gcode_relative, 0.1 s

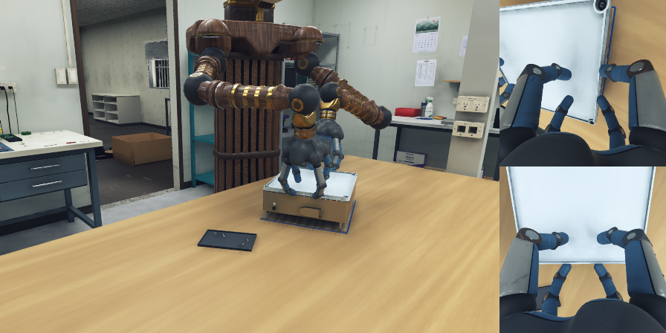R 786 -136 883, -25 23 -94, 97 7 -24, 77, tips 0 -49 179, 50 0 178, 2 47 178, -47 -2 178. L 606 31 885, 23 -21 -95, -97 -6 -22, 77, tips 0 54 178, 43 0 177, 0 -42 177, -50 7 177. Base. Camera 1654 -654 1198, -91 34 -25, 35 94 1

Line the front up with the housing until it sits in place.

T1 G91 G1 X0.0 Y0.0 Z0.0 A0.0 B0.0 C0.0 S79.6
T2 G91 G1 X0.0 Y0.0 Z0.0 A0.0 B0.0 C0.0 S79.8
T2 M100 (middle) 0.0 -1.2 0.9
T2 M100 (ring) -1.1 0.0 0.1
